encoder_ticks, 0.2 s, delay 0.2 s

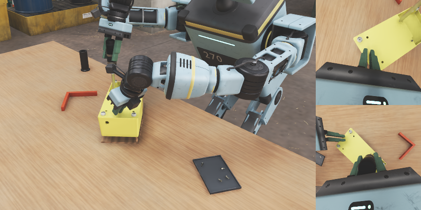R joints 128 36 -66 101 -98 104 -128, 565 -169 258, 34 6 -94, 17 -99 0, 32. L joints 121 10 -80 56 -73 72 -47, 649 -33 134, 0 -56 -83, -100 0 0, 8. Torso joints 309. Base. Camera 1160 668 656, -61 -61 -51, -71 70 0
3500,2457,1302,3196,933,3232,592,32,3422,2162,1143,2687,1214,2873,1514,8,309,0,0,2048

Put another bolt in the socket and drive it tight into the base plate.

3497,2464,1304,3205,936,3233,594,0,3422,2161,1144,2687,1214,2874,1514,9,309,0,0,2048
